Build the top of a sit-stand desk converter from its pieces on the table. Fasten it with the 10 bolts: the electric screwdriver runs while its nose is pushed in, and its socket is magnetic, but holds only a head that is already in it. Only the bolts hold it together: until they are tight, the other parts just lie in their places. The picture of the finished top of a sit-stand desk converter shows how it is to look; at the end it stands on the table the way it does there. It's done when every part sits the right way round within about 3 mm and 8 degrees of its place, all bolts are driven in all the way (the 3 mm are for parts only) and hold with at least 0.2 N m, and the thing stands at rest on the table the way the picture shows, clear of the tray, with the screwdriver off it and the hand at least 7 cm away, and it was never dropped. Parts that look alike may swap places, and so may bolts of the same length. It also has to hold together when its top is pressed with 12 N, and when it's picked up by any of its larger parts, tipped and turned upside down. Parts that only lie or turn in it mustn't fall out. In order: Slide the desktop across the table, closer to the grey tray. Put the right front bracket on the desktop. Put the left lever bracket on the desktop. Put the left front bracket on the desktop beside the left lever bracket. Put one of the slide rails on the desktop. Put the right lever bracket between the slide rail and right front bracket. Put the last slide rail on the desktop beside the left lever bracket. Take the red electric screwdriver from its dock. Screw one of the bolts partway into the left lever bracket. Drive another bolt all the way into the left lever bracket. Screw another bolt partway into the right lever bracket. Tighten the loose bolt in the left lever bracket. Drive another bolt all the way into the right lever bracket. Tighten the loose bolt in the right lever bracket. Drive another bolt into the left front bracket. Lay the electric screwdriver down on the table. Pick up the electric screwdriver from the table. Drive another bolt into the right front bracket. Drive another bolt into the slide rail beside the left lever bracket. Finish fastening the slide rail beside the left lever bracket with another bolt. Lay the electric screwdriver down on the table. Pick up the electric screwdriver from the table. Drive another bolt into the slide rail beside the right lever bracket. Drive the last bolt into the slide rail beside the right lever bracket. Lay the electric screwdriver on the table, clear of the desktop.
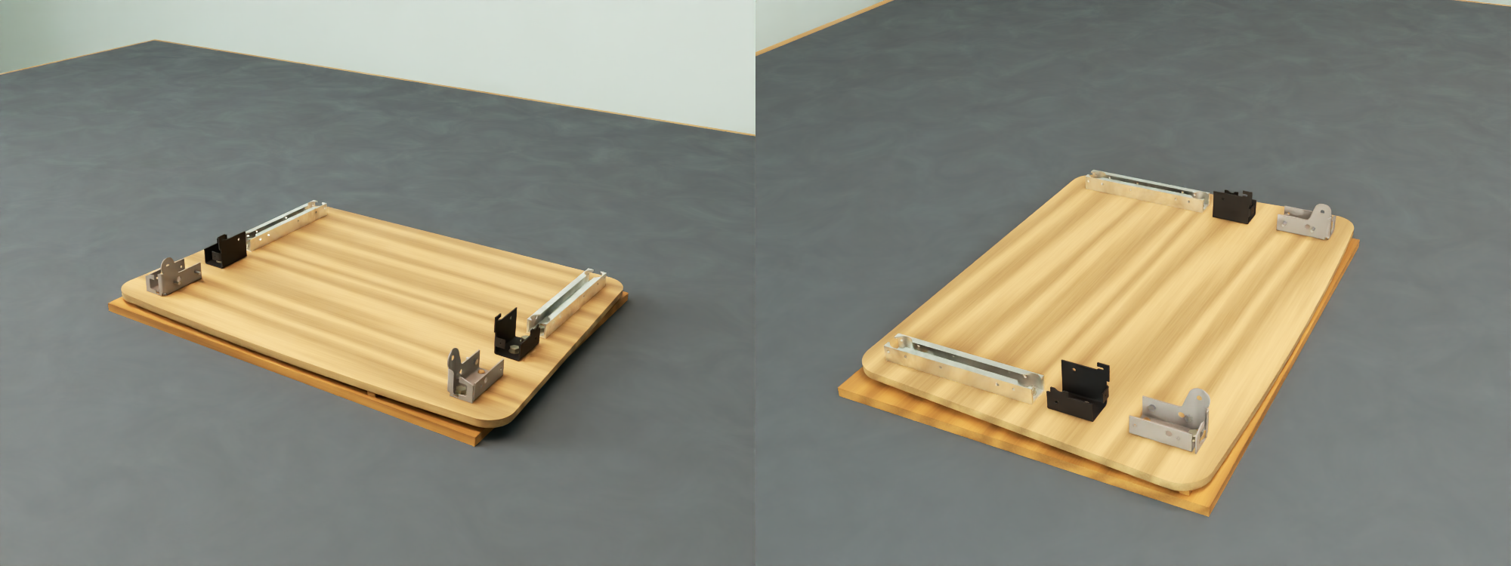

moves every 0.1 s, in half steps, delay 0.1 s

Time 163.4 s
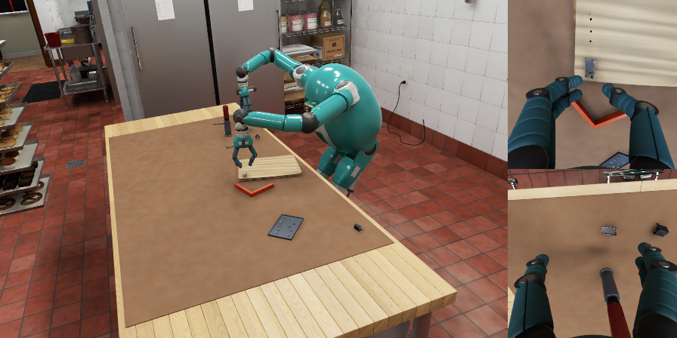C527 R470695844500600500535500406126t500425646i512574647m488574647e519626899 L474707673500600500600500508029t500523645i512478647m488477647e547657663

B500531500
B500534500
B500535500
B500534500
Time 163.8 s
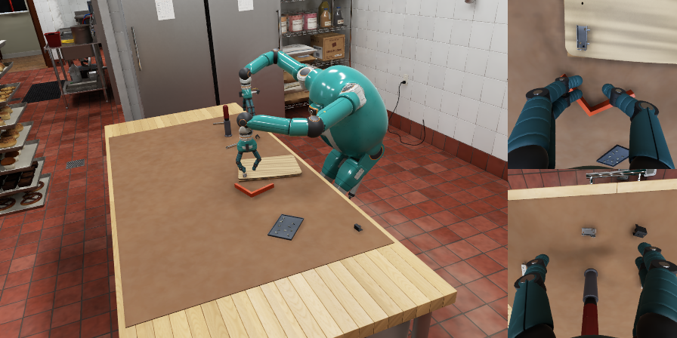C527 R475695830500600500535500406126t500425646i512574647m488574647e524626886 L479707659500600500600500508029t500523645i512478647m488477647e553657650

B500532500
B500529500
B500526500
B500521500
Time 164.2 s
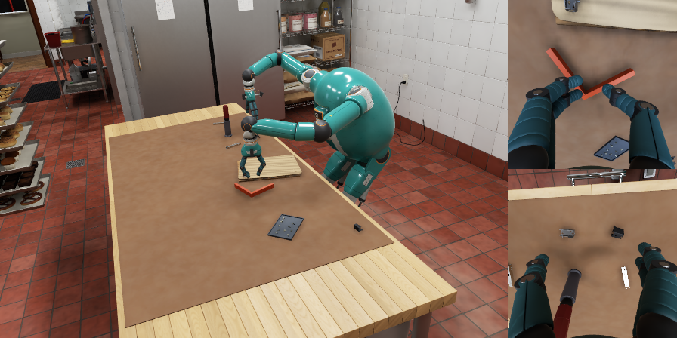C527 R480695817500600500535500406126t500425646i512574647m488574647e528626873 L483707647500600500600500508029t500523645i512478647m488477647e557657637

B500516500
B500510500
hold
hold
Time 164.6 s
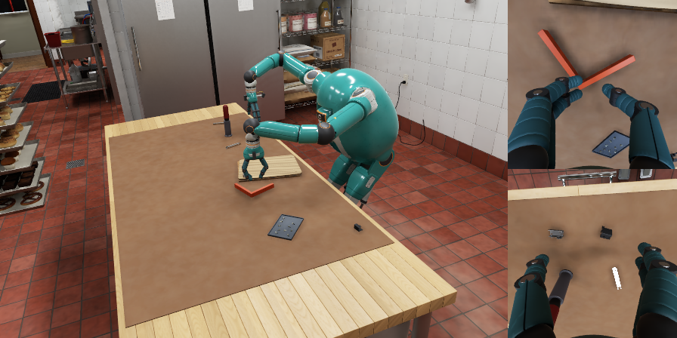C527 R482695813500600500535500406126t500425646i512574647m488574647e530626869 L485707642500600500600500508029t500523645i512478647m488477647e559657633

hold
hold
hold
hold
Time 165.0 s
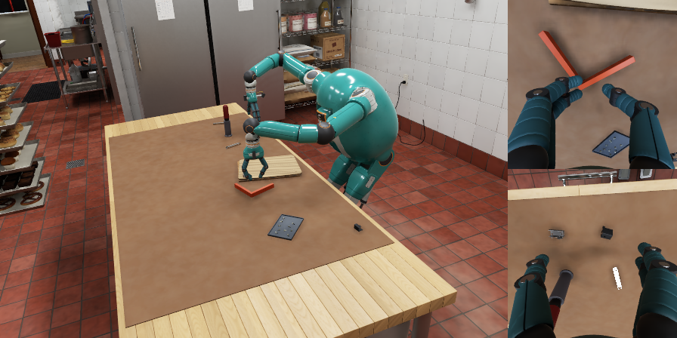C527 R482695813500600500535500406126t500425646i512574647m488574647e530626869 L485707643500600500600500508029t500523645i512478647m488477647e559657633

hold
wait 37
L501500499t500504500i500497500m500497500
L514500489500494500500t500511500i500489500m500490500
L531500474500486500500m500490500
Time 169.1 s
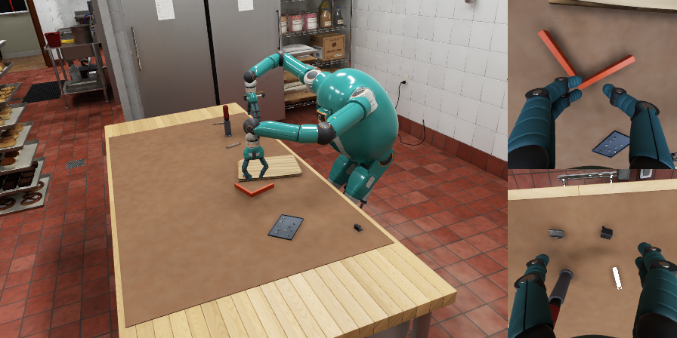C527 R482695813500600500535500406126t500425646i512574647m488574647e530626869 L486707642500600500600500510036t500527646i512474647m488474647e560658632

L551500457500476500500
L565500446500470500500
L573502440500466500500
L575502439501464499500
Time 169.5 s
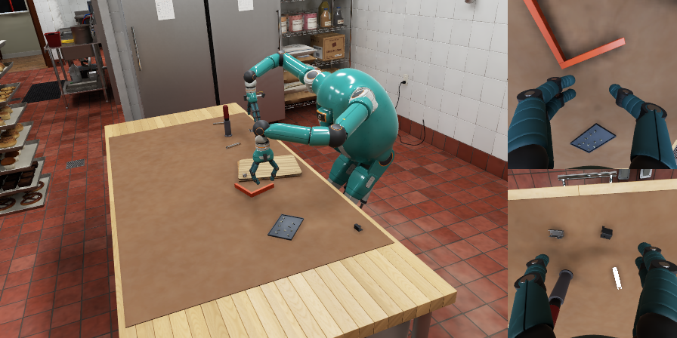C527 R482695813500600500535500406126t500425646i512574647m488574647e530626869 L499707631499600499595501531050t500534646i512467647m488467647e574657622

L576502437501464499500
L577502436500464500500
L576500435500464500500
L575500436501466499500
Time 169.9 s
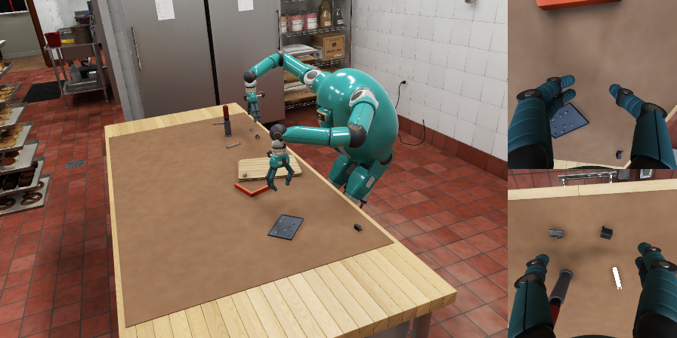C527 R482695813500600500535500406126t500425646i512574647m488574647e530626869 L516707617499600500583501555050t500534646i512467647m488467647e591654615

L576500437501466499500
L577500436500464500500
L576500435500464500500
L573502435500464500500
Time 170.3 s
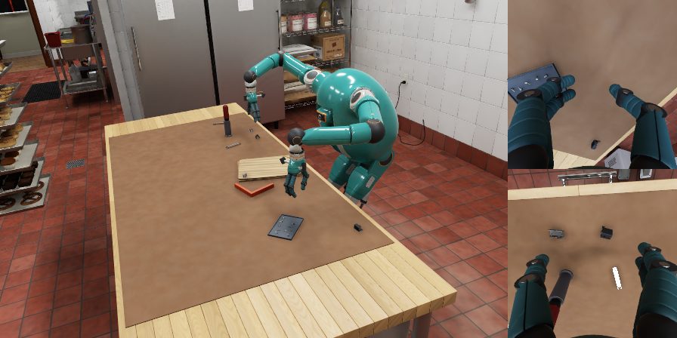C527 R482695813500600500535500406126t500425646i512574647m488574647e530626869 L533707603499600500566500576050t500534646i512467647m488467647e607648611

L575502433500464500500
L576502435500464500500
L575502436500464500500
L576500435500464500500
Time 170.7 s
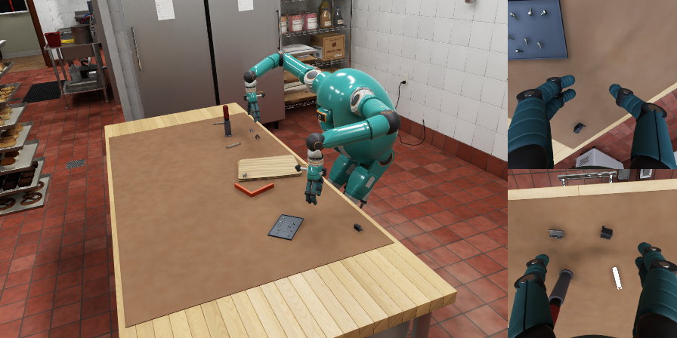C527 R482695813500600500535500406126t500425646i512574647m488574647e530626869 L549708588499600500542501591050t500534646i512467647m488467647e620639612

L577500436500464500500
L577500436500464500500
L576500437501466499500
L575500439501466499500
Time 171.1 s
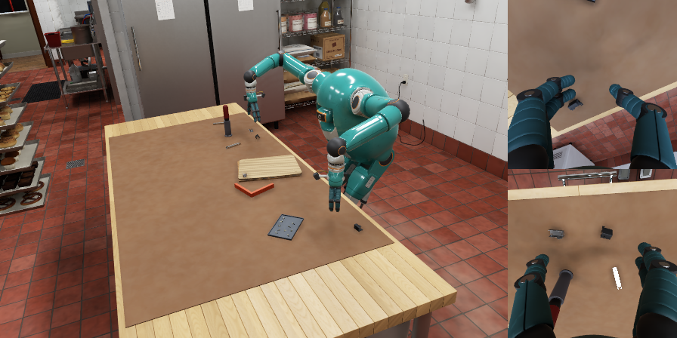C527 R482695813500600500535500406126t500425646i512574647m488574647e530626869 L566708574499600500516500599050t500534646i512467647m488467647e627631614

L568500443499468499500
L558500450499474499500
L545500463500480500500
L532500473500486500500
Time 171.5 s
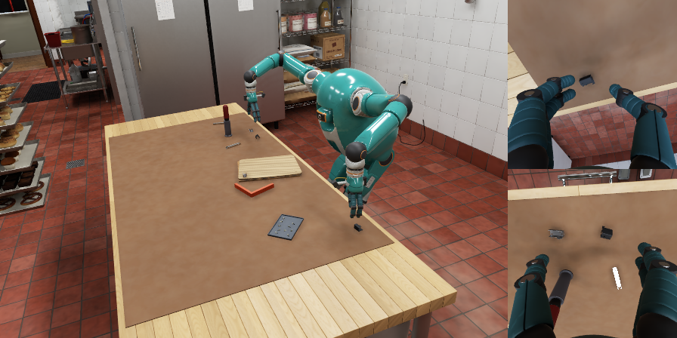C527 R482695813500600500535500406126t500425646i512574647m488574647e530626869 L579708563500600500496500600050t500534646i512467647m488467647e628628615

L517500486499492499500
hold
L500500500
hold
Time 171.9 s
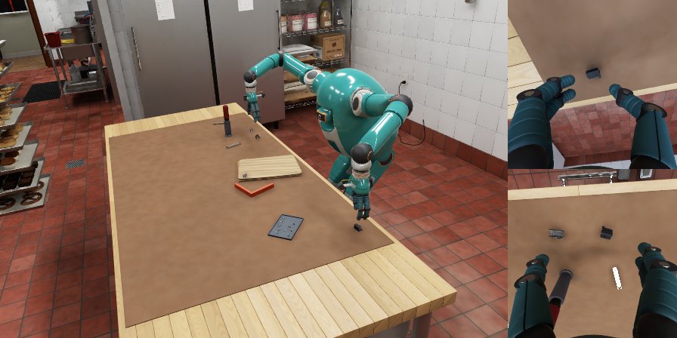C527 R482695813500600500535500406126t500425646i512574647m488574647e530626869 L581707561500600500492500600050t500534646i512467647m488467647e628628615

hold
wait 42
L500500500500498500500
L499504499500484500500
L499506496500464500500
